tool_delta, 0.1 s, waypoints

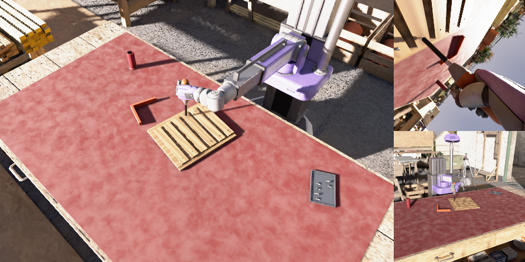R -66 927 1032, -17 12 98, -95 23 -19, 0, tips 36 65 102, 19 31 73, 5 29 74, -8 26 69, -20 27 69. Base. Camera 1092, 0 77 63, 100 0 0

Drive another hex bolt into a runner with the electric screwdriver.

R502500501500501500500t497505497i501499488m500501498r500503484l503500483 B500500500
